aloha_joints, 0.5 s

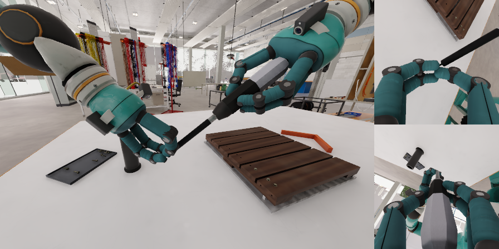R joints 90 89 -72 125 -47 42 3, 404 -112 226, 1 76 -65, -84 -35 -42, 18, tips 0 -18 145, 12 18 146, -12 18 146. L joints 107 64 -101 123 -82 25 -54, 397 10 118, 0 -65 -76, -58 -62 52, 0, tips 0 5 128, 12 -4 130, -12 -4 130. Torso joints 435. Base. Head -4 20. Camera 196 -7 252, 94 -7 -34, -8 -100 0
[1.864, 1.118, -1.756, 2.142, -1.425, 0.440, -0.949, 0.00, 0.000, 0.005, 0.128, 0.012, -0.004, 0.130, -0.012, -0.004, 0.130, 1.571, 1.558, -1.259, 2.173, -0.820, 0.730, 0.056, 0.15, 0.000, -0.018, 0.145, 0.012, 0.018, 0.146, -0.012, 0.018, 0.146, 0.435, 0.000, 0.000, 0.000, -0.076, 0.348]

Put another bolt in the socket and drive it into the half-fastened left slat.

[1.865, 1.117, -1.757, 2.142, -1.426, 0.440, -0.947, 0.06, 0.000, 0.013, 0.130, 0.012, -0.012, 0.131, -0.012, -0.012, 0.131, 1.571, 1.560, -1.257, 2.174, -0.817, 0.729, 0.054, 0.03, 0.000, 0.011, 0.131, 0.012, -0.006, 0.135, -0.012, -0.006, 0.135, 0.435, 0.000, 0.000, 0.000, -0.074, 0.348]
